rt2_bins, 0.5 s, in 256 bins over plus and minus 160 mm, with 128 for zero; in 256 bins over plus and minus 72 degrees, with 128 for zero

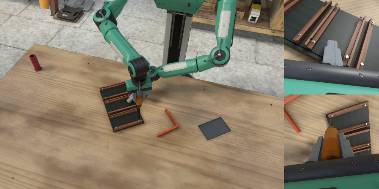R 719 -36 210, 0 0 -100, 51 -86 0, 33. L 615 -129 30, 72 -46 -51, -54 -84 0, 0. Base. Camera 1411 192 1122, -61 -19 -77, -30 95 0

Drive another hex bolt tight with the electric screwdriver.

0 135 128 124 128 128 128 202 128 128 128 128 128 128 248 128 128 128
